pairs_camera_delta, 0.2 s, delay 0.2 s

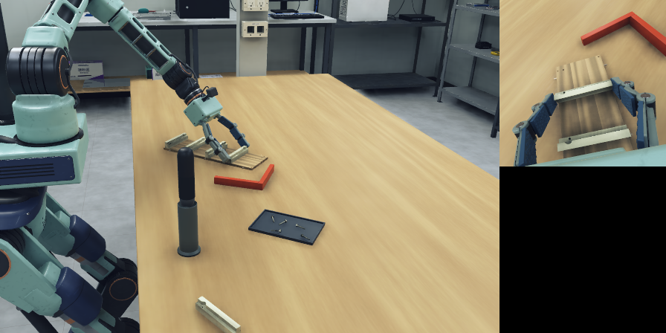R -44 -47 1477, 61 79 -2, -49 35 -80, 102. Base. Camera 1330, 2 -92 -40

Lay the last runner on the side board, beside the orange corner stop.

position x=+1 y=-2 z=+0 grip=+12 | base forward=+0 left=+0 turn_left=+0.0
